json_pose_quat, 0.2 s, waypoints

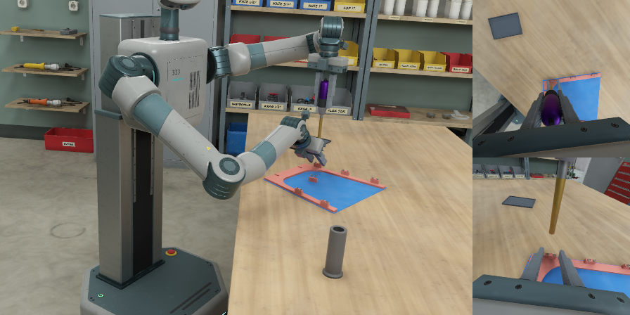R 493 308 36, 5 79 -61, 100 -6 0, 39. L 487 316 240, 0 1 -100, 100 -6 0, 34. Base. Camera 1167 -1331 632, -50 80 -33, 84 54 6
{"right": {"position": [0.493, 0.308, 0.036], "rotation": [0.301, -0.655, -0.615, -0.320], "gripper": 0.039}, "left": {"position": [0.487, 0.316, 0.240], "rotation": [0.006, -0.728, -0.685, -0.005], "gripper": 0.034}, "base": [0.000, 0.000, 0.000]}

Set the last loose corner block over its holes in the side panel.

{"right": {"position": [0.498, 0.284, 0.057], "rotation": [0.303, -0.650, -0.620, -0.318], "gripper": 0.044}, "left": {"position": [0.485, 0.310, 0.242], "rotation": [0.003, -0.726, -0.687, -0.006], "gripper": 0.000}, "base": [0.000, 0.001, 0.000]}
